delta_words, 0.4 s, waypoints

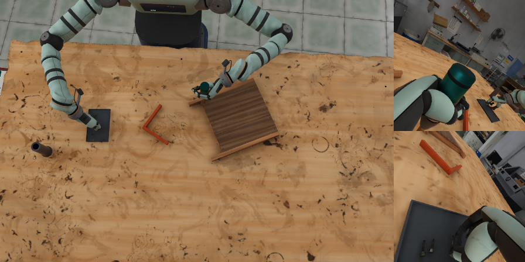R -431 1454 398, 1 100 0, 78 -1 -63, 0, tips 15 33 90, 16 44 91, 6 36 59. L -3 1296 504, -96 21 16, 14 -11 98, 0, tips 12 -43 100, 19 -40 102, 4 -31 96. Base. Camera 1466, 1 97 25, 100 -1 0

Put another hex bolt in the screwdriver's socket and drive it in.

R right 4 away 7 ccw 17t500501500i500499499m500500500 L left 1 down 5 near 1 tipleft 1t504491497i498510495m500501499
